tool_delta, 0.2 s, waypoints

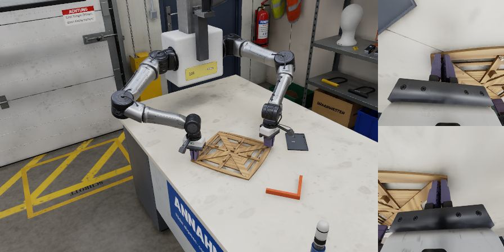R -26 869 1201, 0 100 0, -94 0 35, 5. L 335 868 1268, 0 100 0, -73 0 -69, 6. Base. Camera 896, -3 51 86, 100 6 0

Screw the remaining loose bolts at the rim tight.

R500500501500500557501 L500499501500500556499 B500500500
